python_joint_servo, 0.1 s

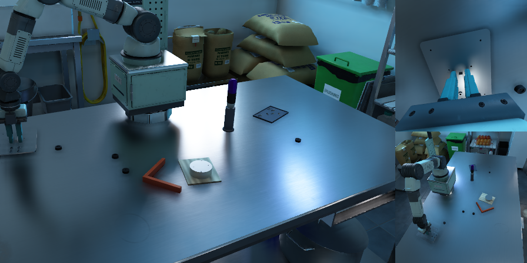R joints 89 61 5 95 -12 24 -63, 41 -533 20, 0 0 -100, 21 98 0, 19. Camera 1450 -645 749, -75 47 -46, 50 86 6
arm.servo_j([1.554, 1.070, 0.093, 1.658, -0.212, 0.424, -1.099])
arm.gripper.move(0.019)

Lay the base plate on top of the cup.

arm.servo_j([1.554, 1.069, 0.093, 1.659, -0.212, 0.423, -1.099])
arm.gripper.move(0.000)
